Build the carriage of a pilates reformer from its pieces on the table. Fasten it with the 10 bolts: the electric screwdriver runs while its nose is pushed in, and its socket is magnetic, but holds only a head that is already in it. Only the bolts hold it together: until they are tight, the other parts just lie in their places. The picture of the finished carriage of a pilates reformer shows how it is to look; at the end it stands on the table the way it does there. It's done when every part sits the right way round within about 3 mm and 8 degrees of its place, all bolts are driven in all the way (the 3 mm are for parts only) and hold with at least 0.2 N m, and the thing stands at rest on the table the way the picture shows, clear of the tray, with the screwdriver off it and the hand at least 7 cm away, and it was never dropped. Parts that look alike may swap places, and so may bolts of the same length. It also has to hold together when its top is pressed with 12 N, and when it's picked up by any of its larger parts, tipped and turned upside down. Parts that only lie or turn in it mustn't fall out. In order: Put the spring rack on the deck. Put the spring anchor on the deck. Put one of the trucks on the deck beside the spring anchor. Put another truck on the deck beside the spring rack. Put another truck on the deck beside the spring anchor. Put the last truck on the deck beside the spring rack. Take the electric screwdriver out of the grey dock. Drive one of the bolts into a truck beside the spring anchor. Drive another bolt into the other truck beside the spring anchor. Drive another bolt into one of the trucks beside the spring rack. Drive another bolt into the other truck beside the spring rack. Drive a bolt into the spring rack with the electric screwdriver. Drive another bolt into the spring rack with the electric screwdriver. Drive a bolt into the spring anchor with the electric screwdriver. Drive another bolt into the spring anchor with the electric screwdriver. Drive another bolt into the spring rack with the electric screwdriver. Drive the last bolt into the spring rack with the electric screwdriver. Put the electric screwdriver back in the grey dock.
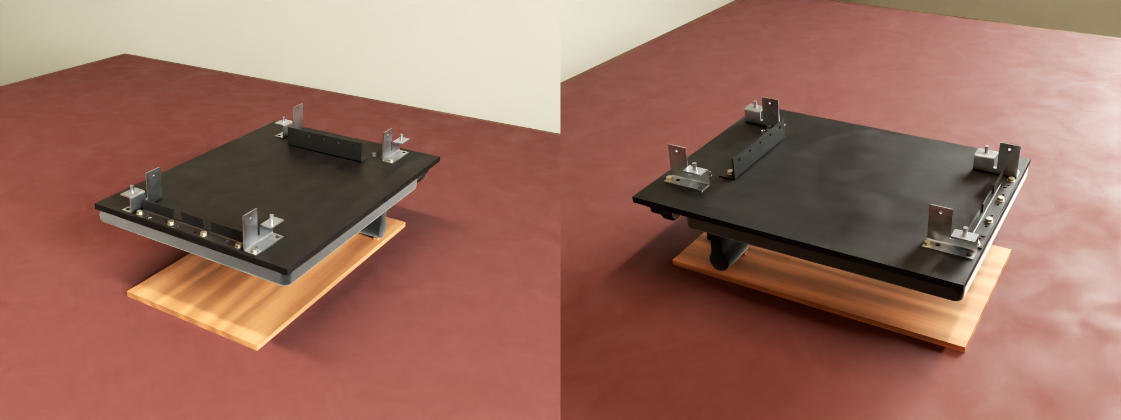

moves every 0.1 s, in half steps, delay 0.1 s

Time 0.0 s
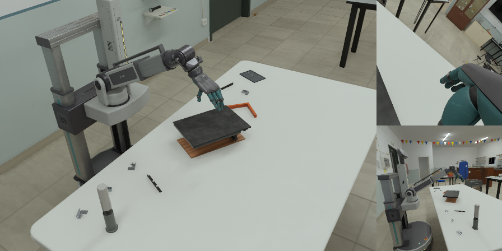C534 R511695584501600500583500444093t515490622i521603619m504605623r487605619l472601598e470657611

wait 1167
R501498497
R501492497
R500484500
R500474500
R502464499
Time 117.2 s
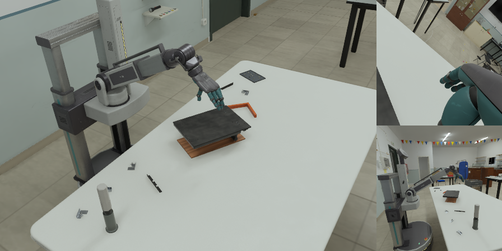C534 R511694584501600500583500444093t515490622i521603619m504605623r487605619l472601598e470655611

R501456497e500452500
R499448498e498442501
R499442498e497434502
R502438499e498432501
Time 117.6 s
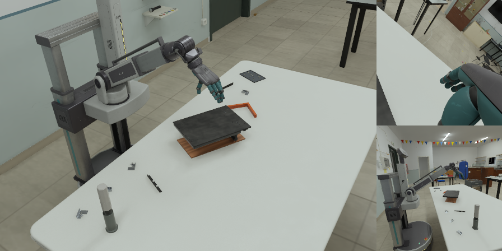C534 R511684584501600500583500444093t515490622i521603619m504605623r487605619l472601598e470646611

R502432499e499424503
R502428499e497420502
R501428497e497418502
R501426497e497416502
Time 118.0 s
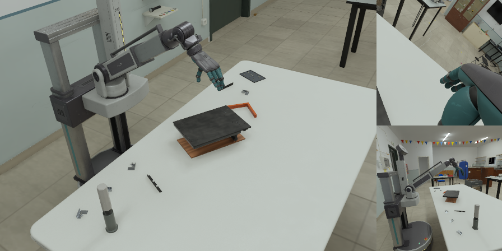C534 R511669584501600500583499444093t515490622i521603619m504605623r487605619l472601598e470632611

R501426497e495414503
R502428499e494414506
R502430499e494416506
R501434497e494418506
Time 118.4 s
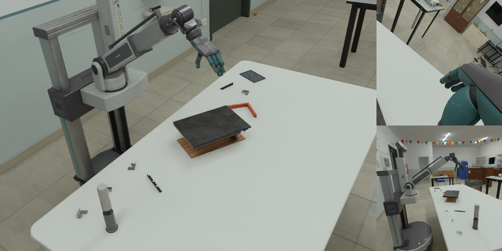C534 R511653584501600500583499444093t515490622i521603619m504605623r487605619l472601598e471617611

R501440497e493422504
R501446497e492428507
R501454497e492436507
R501462497e492444507
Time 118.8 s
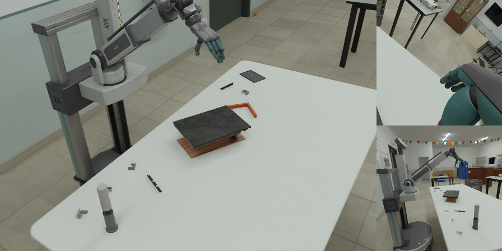C534 R511640584501600500583500444093t515490622i521603619m504605623r487605619l472601598e471604611

R502472499e492452507
R502480499e492462507
R501490497e494472506
Re494482506
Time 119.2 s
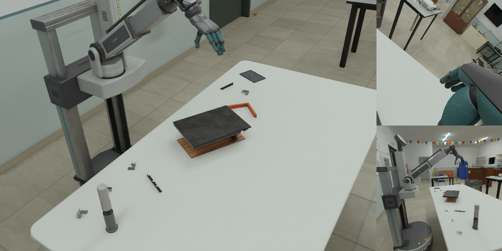C534 R511633584501600500583499444093t515490622i521603619m504605623r487605619l472601598e471596611

Re496488505
Re496488505
hold
hold
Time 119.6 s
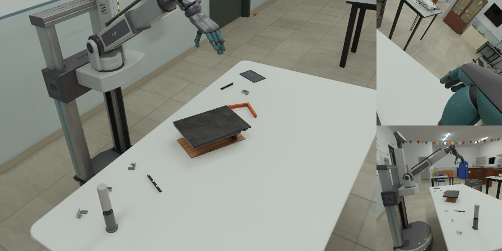C534 R511633584501600500583500444093t515490622i521603619m504605623r487605619l472601598e470595611

hold
hold
hold
hold
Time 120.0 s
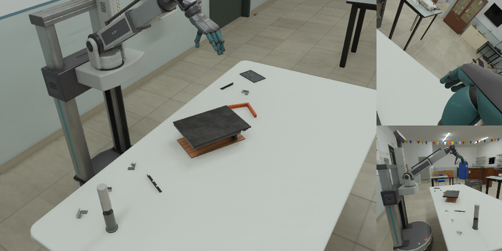C534 R511633584501600500583500444093t515490622i521603619m504605623r487605619l472601598e470595611

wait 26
Ri501500500r500490503l500497501
Ri502500500m501500500r500466500l501481506
Rm502500500r502438482l505453501
Ri502500500m502500500r503441465l509438479
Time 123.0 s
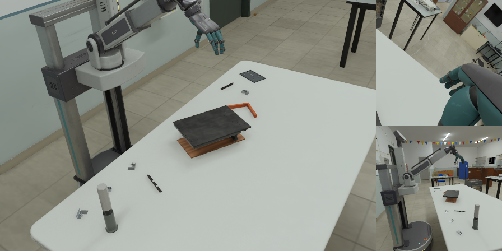C534 R511633584501600500583500444093t515490622i523603619m504605623r487585623l472591603e470595611

Rr504460459l509451471
Rr503484472l507475471
Rl503494487
Rr500499496l502498496
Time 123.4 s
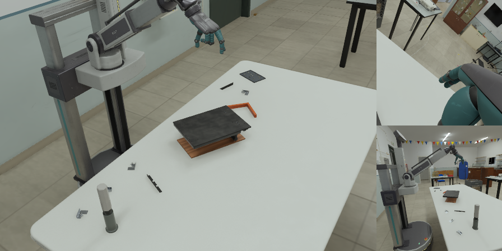C534 R511633584501600500583500444093t515490622i524603619m506605623r491532581l480534576e470595611

Rr500499498l501499497
hold
Rl501500497
Rr500500499
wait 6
R501502497500502500500t500503500i500498501m500498500
R494510494500506500500t500506500i500495502m500494500
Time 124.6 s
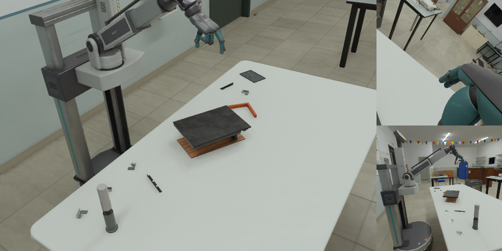C534 R511633584501600500583500444093t515490622i524603619m506605623r491531578l481532571e470595611

R490522490500512500500t500509500i500492502m500491500
R482536485500520500500t500510500i500490503m500489500
R475546480500526500500t500511500i500490502m500489500
R468556477500532500500t500511500i500493502m500489500
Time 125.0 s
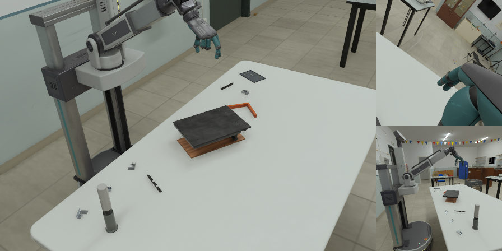C534 R508638582501600500576500435079t515500622i524594622m506595623r491531578l481532571e469599612

R464562474500538500500t500511500i500492501m500489500
R462566474500538500500t500509500i500491500m500488500
R463566473500538500500t500507500i500489500m500495500
R464566474499538503500t500505500i500497500m500495500
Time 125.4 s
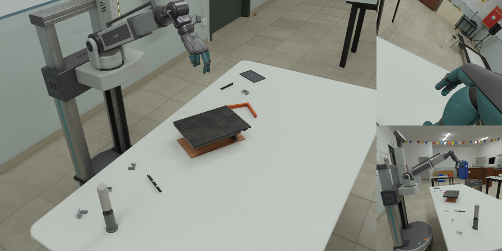C534 R500652576502600501556500417054t515512622i524583623m506581623r491531578l481532571e465610613

R466564473499538503500t500505500i500497500m500497500
R466566473500538500500t500499500i499497500m500496500
R466566473500538500500t501512497i499488499m500490498r500499497l502499497
R464564474499538503500t502527491i498481497m500483495r500499496l502499496
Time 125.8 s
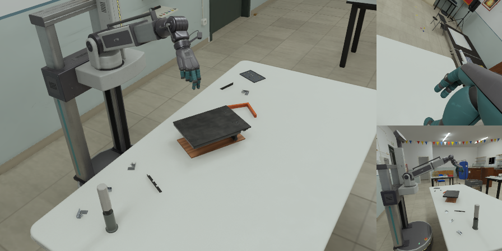C534 R492666571502600501531500405046t515516622i524578623m506577623r491531578l481532571e464622613

R463564473499538503500t503534488i498480497m500482494r500499496
R463566473500538500500t499492502i501507501m500507502r500501502l500501502
R462564474500538500500l500501502
R462564474499540503500m500515504
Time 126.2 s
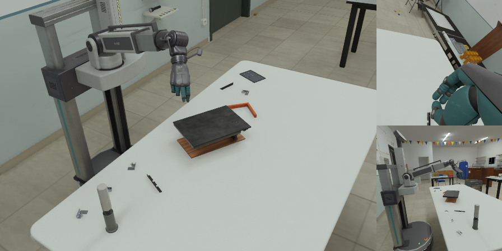C534 R484680566502600501503501400015t516536618i522566622m506567621r492531576l482532568e463634611

R463566473499540503500l500501502
R466566473500538500500
R466564473500538500500
R464564474499538503500t500499500
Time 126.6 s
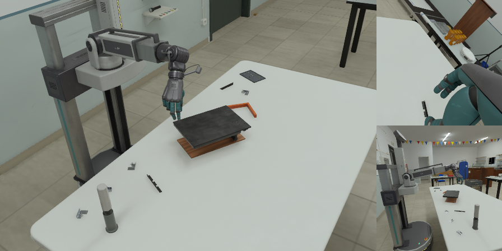C534 R477694560502600501474501403043t515519622i524576623m506577623r491532578l482533570e463646607

R463564475499538503500
R464564474500538500500
R463564473500538500500
R463564473501538502500
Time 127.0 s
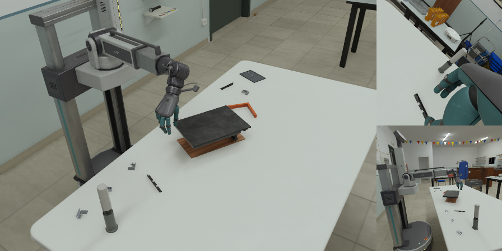C534 R469708555501600500448501415043t515518622i524577623m506577623r491532578l482533570e463657600

R463564473501538502500
R465564472500536500500
R466562473500536500500
R468556477501534502500
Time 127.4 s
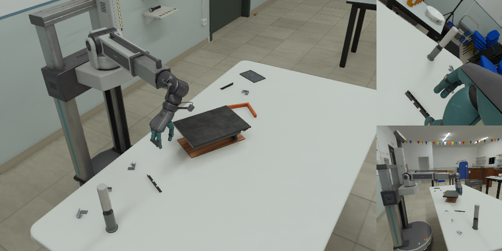C534 R461721549501600500427501432043t515518622i524577623m506577623r491532578l482533570e463669592

R474546483501528502500
R480532486500520500500
R486522492500512500500
R495510496
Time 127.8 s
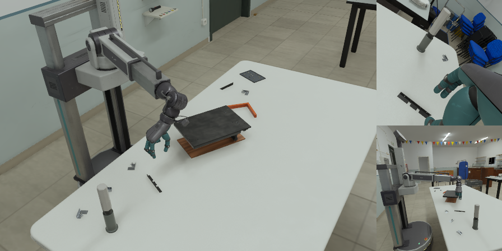C534 R455730546501600501415502447043t515518622i524577623m506577623r491532578l482533570e462677584

hold
hold
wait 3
R500500500500502500500
hold
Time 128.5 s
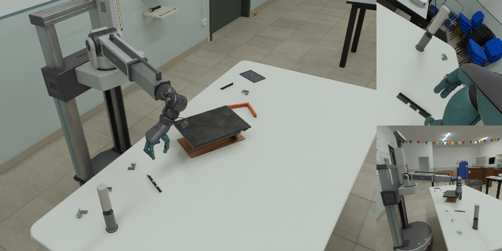C534 R455731545501600501415501448043t515518622i524577623m506577623r491532578l482533570e462678583

hold
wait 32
R502502499
R501512497
R499524498
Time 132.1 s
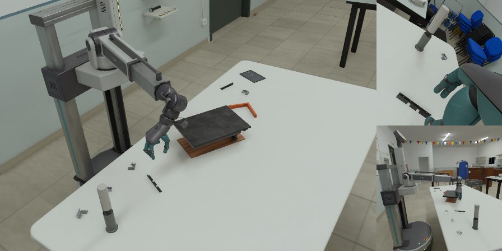C534 R455731545501600501414501449043t515518622i524577623m506577623r491532578l482533570e462678583

R499544498
R499562498
R499572498
R499572498
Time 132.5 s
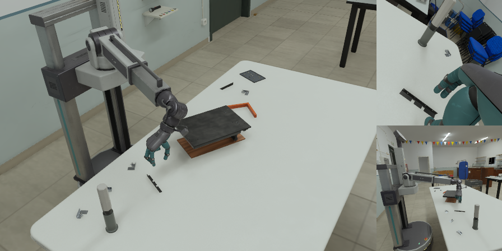C534 R455742545501600501414501449043t515518622i524577623m506577623r491532578l482533570e462686583

R498558501
R498540501
R499522498
hold
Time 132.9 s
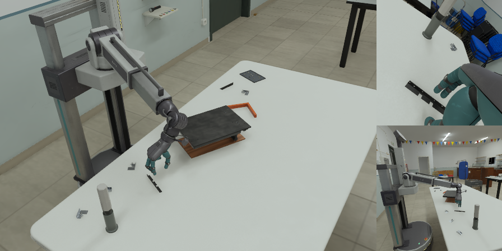C534 R454753545501600501414501449043t515518622i524577623m506577623r491532578l482533570e462697583

hold
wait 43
R500504500
R502514499
R502526499498498501500
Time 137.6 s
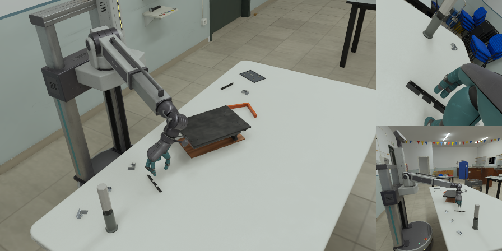C534 R454754545501600501414501449043t515518622i524577623m506577623r491532578l482533570e462698582

R503536501
R503540501500498500500
R503534501500498500500
R502522499
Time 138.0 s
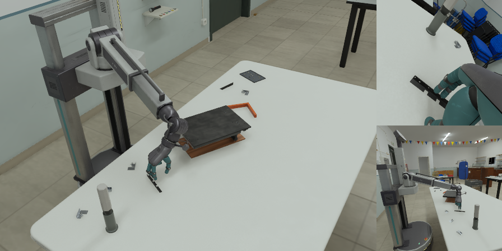C534 R454761545501600500415501448043t515518622i524577623m506577623r491532578l482533570e462704583

R499514498
R496512498
R493508495
R491504492
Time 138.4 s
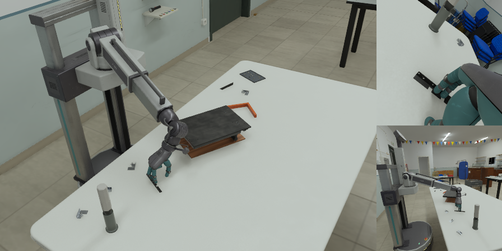C534 R454765545501600500415501447043t515518622i524577623m506577623r491532578l482533570e462707583

R488502491
R488502491
R489504493
R489504493
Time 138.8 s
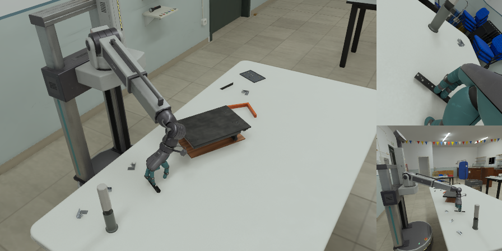C534 R452765543501600500415501447043t515518622i524577623m506577623r491532578l482533570e460708581

R493494495
R496480498
R499466498
R498460497
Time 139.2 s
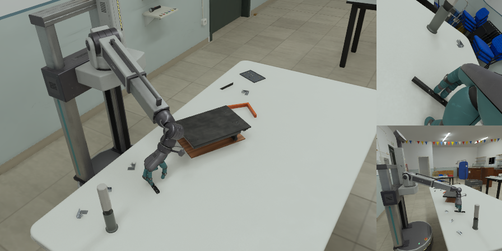C534 R450764542501600500415501447043t515518622i524577623m506577623r491532578l482533571e458707580

R499464498
R499474498
R500486500
hold
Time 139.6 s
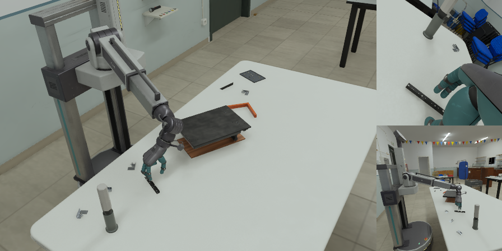C534 R449757542501600500415501447043t515518622i524577623m506577623r491532578l482533571e458700580

R502500499
hold
hold
hold
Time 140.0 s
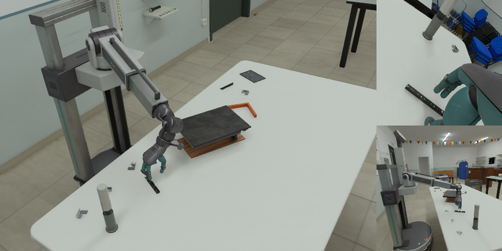C534 R449756542501600500415501447043t515518622i524577623m506577623r491532578l482533571e458700580

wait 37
Rt500498501i499503500m500499500
Rt500492502i498510500m499490497
Rt500482502i495519498m499477487
Rt500477500i495523496m500465473
Rt500479498i494517495m501472473
Rm501483481
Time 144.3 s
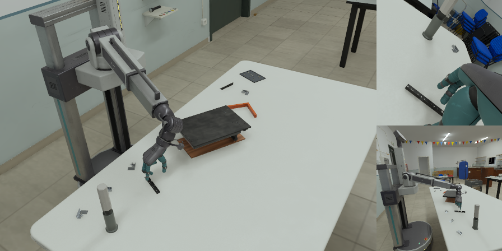C534 R449756542501600500415501447056t515503624i520594622m505555611r491532578l482533571e458700580

Rm501493490
Rm500496493
Rm500498494
hold
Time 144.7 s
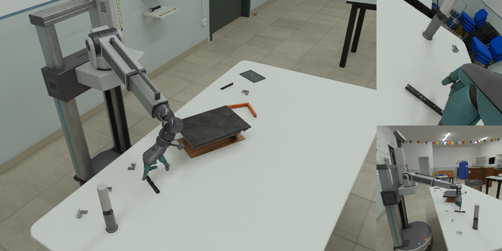C534 R449756542501600500415501447065t515490622i516603619m506537591r491532578l482533571e458700580

hold
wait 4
Rt501503500i500499500
R494502497t500506500i499496501
R487504494t500509500i499493502
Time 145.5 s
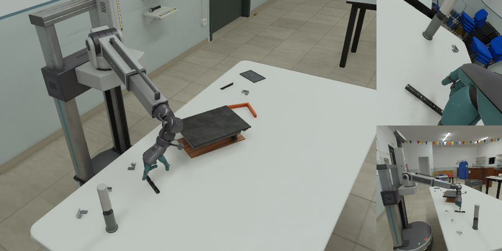C534 R449756542501600500415501447063t515491622i516602619m506536587r491532578l482533571e458700580

R483506494t500511500i500491502
R485506495t500510499i500490502
R491504496t500511492i500493500
Rt500511487i500492493
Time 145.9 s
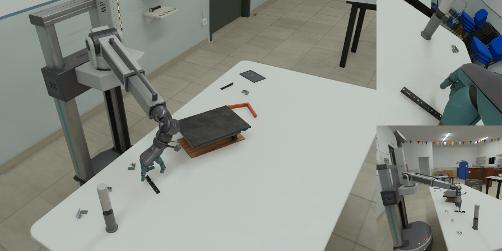C534 R446757541501600500415501447045t515503621i515592621m506536587r491532578l482533571e455701580

Rt500509487i500491488
Rt501509491i501490485
Rt501509494i501490489
Rt502510496i502490495
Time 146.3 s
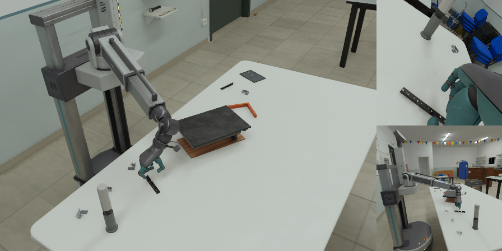C534 R446757541501600500415501447027t516516608i516580609m506536587r491532578l482533571e454701579

Rt501511497i501490498
Rt501511498i501490499
Rt500510499i501490499
Ri501495500
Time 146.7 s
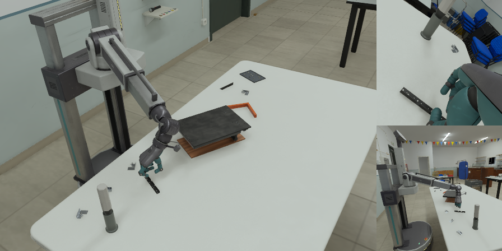C534 R446757541501600500415501447008t517529604i517569605m506536587r491532578l482533571e454701579

Rt500504500i501495499
Rt500500501i500499499
Rt500500498i501491496m500499498r500499497l501499498
Rt501508494i503484491m500498496r500499496l501499496
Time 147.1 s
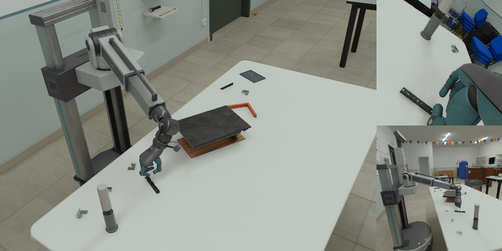C534 R446757541501600500415501447001t517534604i518563604m506536587r491532578l482533571e455701579

Rt503517489i505479486m500498496r500499496l502499496
Rt500498502i499504503m500501502r500500502l500500502
Rt500495505r500501503l500501502
Rm500501503
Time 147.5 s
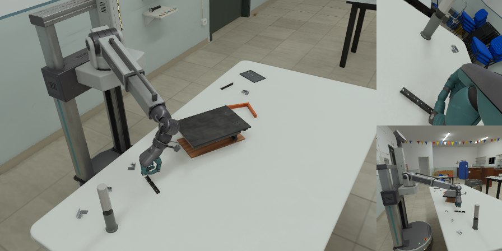C534 R446757541501600500415501447000t518539601i520553600m506535584r492531576l482532568e455701579

Rm500501501l500501502
hold
Rl500500501
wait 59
R500504500
R502512499501502502500
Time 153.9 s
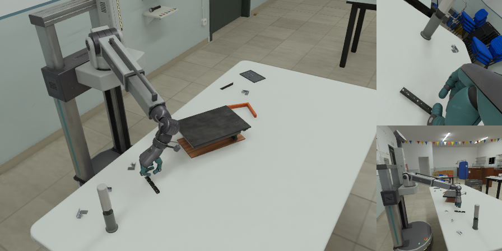C534 R446757541501600500415501447000t518535604i519560604m506537587r492532578l482533570e455701579

R502526499
R502540499
R500546500
R500542500
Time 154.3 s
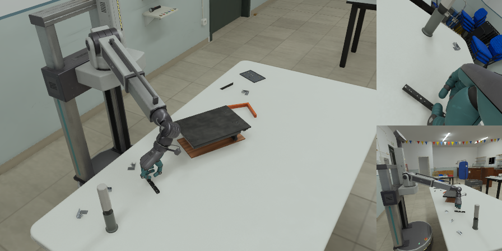C534 R446762541500600500415500448000t518535604i519560604m506537587r492532578l482533570e455705579

R500534500501500502500
R502524499
R502514499
R500506500
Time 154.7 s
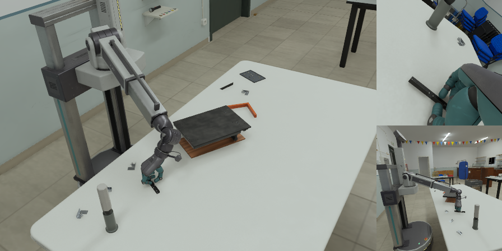C534 R446770541499600501415500448000t518535604i519560604m506537587r492532578l482533570e456712578

hold
hold
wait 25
R502502499
R503504501497500499500
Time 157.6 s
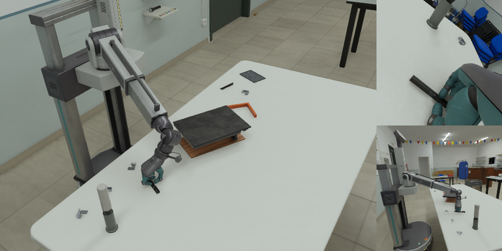C534 R446771541499600501415500448000t518535604i519560604m506537587r492532578l482533570e456713578

hold
hold
hold
hold
hold
hold
Ri500501501
hold
hold
hold
hold
hold
Ri499501501
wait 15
Rt499502500i500499501
Rt499505500i500496500
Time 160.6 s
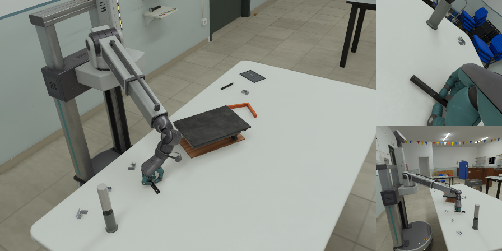C534 R446771541500600499415499448000t518535604i519560604m506537587r492532578l482533570e456713579

Ri501496499
Ri501495499
Ri501495499
Rt500501499
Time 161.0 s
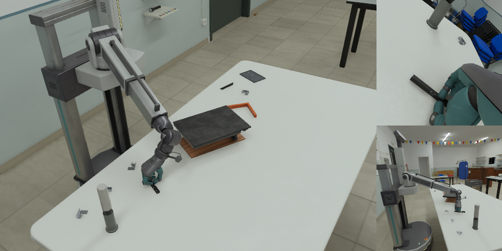C534 R446771541500600499415499448000t517539604i519556603m506537587r492532578l482533570e456713579

Rt500502499i499501500
Rt501499499i500499499
Rt501501498i501497498m500499497r500499497l500499498
Ri501496498m500498496r500499496l501499496
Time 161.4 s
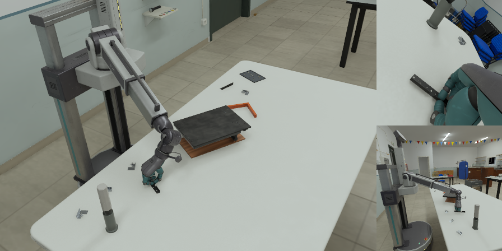C534 R446771541500600500415499448000t517540604i520554603m506537587r492532578l482533570e456713579

Rm500498496r500499496
Rt500503499m500498496r500499496l501499496
Ri500498499m500498496r500499496l501499496
Rm500499496r500499496
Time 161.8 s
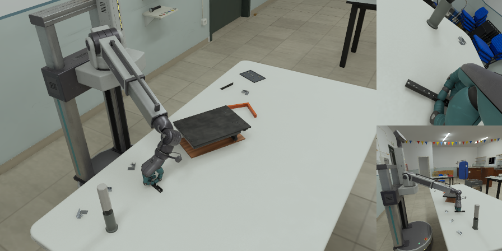C534 R446771541500600500415499448000t518540603i520552602m506534582r492530574l483531566e456713579

Rm500499496r500499496l501500497
Rm500499496r500499496
hold
Rm500500498r500500497
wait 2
R500496500
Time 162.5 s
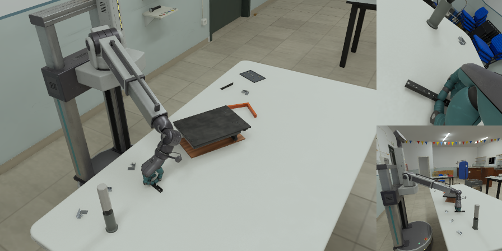C534 R446771541500600500415499448000t517540603i520552602m506533576r492529569l483531561e456713579

R500488500
R500478500
R502472499
R502476499
